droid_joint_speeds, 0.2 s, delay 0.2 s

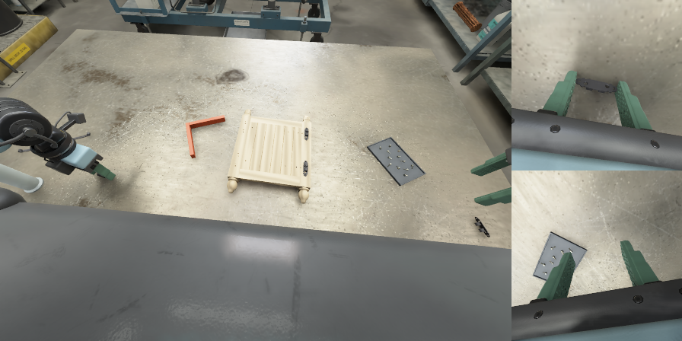R joints 83 89 -49 123 -88 93 142, 377 -436 912, 0 1 -100, -95 31 0, 60. L joints 95 87 -85 114 -99 73 16, 383 471 781, -1 1 -100, -21 -98 -1, 51. Torso joints 369. Base. Head 5 63. Camera 191 6 1250, 46 4 -89, 10 -100 0

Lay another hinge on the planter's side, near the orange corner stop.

[-0.01, -0.18, 0.06, 0.14, 0.16, -0.12, -0.39, 0.50, 0.13, 0.06, 0.21, 0.15, 0.26, 0.25, 0.22, 0.56, 0.000, 0.000, 0.000, 0.00, 0.00, 0.00]
